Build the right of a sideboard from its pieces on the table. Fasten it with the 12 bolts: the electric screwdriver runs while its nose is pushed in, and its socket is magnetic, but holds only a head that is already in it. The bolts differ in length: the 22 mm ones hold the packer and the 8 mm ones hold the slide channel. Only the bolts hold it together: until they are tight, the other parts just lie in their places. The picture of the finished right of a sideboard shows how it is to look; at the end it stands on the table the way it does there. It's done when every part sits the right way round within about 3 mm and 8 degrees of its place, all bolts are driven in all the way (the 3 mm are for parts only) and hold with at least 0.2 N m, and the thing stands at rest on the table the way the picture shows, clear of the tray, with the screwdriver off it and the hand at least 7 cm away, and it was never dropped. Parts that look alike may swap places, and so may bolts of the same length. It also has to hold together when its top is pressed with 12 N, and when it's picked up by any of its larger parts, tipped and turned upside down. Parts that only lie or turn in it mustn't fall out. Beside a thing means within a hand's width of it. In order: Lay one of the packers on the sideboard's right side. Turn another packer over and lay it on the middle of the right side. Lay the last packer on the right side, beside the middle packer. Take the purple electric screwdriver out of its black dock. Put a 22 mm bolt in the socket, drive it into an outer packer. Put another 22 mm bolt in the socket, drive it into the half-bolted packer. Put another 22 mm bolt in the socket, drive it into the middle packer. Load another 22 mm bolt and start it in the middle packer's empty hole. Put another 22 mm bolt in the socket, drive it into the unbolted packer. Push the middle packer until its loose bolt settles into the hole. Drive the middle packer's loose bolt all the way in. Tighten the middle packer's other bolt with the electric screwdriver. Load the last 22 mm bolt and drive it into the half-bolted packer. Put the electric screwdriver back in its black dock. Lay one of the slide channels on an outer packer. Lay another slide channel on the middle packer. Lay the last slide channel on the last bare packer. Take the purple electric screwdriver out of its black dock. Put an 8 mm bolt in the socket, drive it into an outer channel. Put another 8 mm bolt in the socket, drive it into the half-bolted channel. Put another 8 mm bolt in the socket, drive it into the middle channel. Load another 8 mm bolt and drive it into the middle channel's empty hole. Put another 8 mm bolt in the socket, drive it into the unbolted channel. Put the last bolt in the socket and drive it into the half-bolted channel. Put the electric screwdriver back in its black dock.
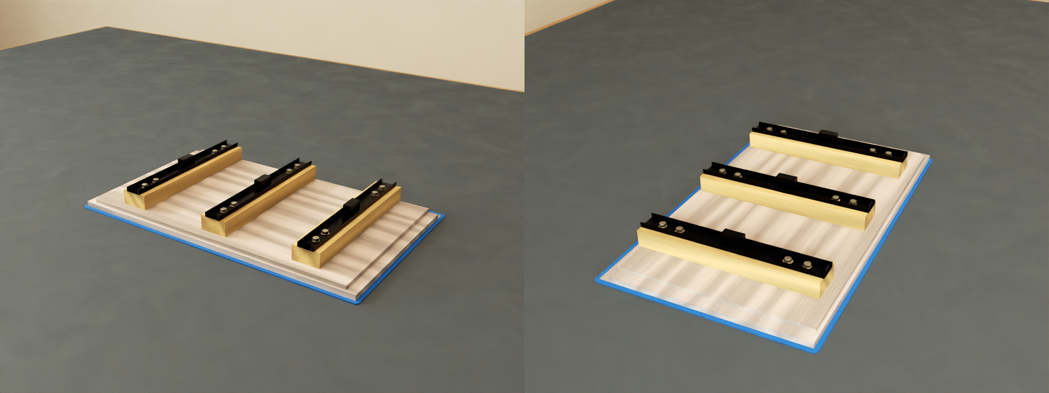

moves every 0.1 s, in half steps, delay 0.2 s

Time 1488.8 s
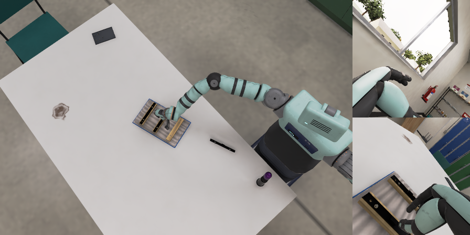C570 R451957416500600500415500552008t513524604i513554605m505537562e528876436 L737935206409490461460513591081t513510603i518411604m504410605e727942307

hold
hold
hold
hold
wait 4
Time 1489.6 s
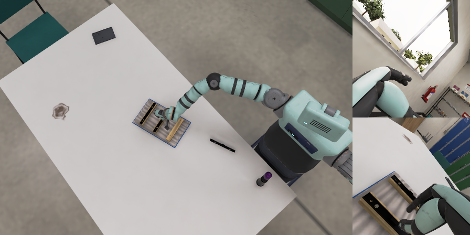C570 R451957416500600500415500552008t513524604i513554605m505537562e528876436 L737935206409490461460513591081t513510603i518411604m504410605e727942307

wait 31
B500499500
B500495500
B500490500
B500484500
B500478500
B499473500
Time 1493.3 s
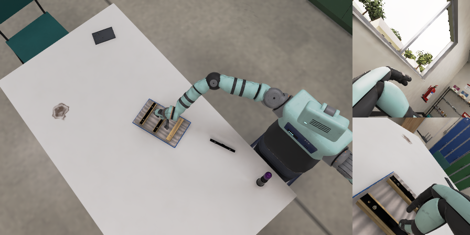C570 R449956418500600500415500552008t513524604i513554605m505537562e525876440 L735936208409489461460513591081t513510603i518411604m504410605e724942311

B499469500
B500464500
B500459499
R499500503 B499454499
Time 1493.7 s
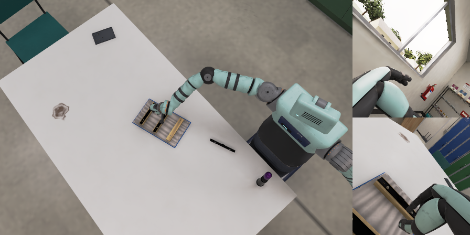C570 R441957428500600500415500552008t513524604i513554605m505537562e517876450 L727935218409490461460513591081t513510603i518411604m504410605e715942321

B499450500
B500447500
B499443500
B499440500
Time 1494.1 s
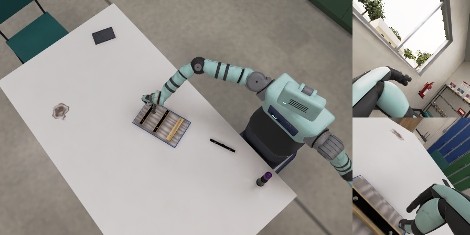C570 R428957445500600500415500552008t513524604i513554605m505537562e503876467 L713935234409490461460513591081t513510603i518411604m504410605e701942338

B499437500
B499434499
B499432499
B499430500
